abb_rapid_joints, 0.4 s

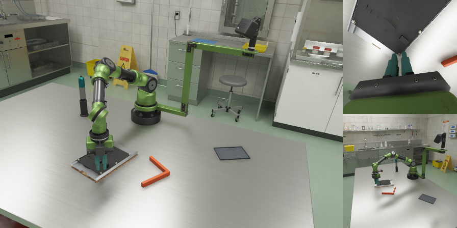R joints 19 61 55 69 -73 86 -28, 533 82 59, 0 0 -100, -61 80 0, 14. Camera 1200 601 703, -84 -31 -44, -38 92 7
MoveAbsJ [19.1,60.9,54.6,69.4,-73.4,85.6,-28.0], vmax, fine, tool0;
g_MoveTo 13.6;

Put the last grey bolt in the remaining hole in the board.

MoveAbsJ [30.8,53.0,59.4,87.2,-70.6,80.3,-20.0], vmax, fine, tool0;
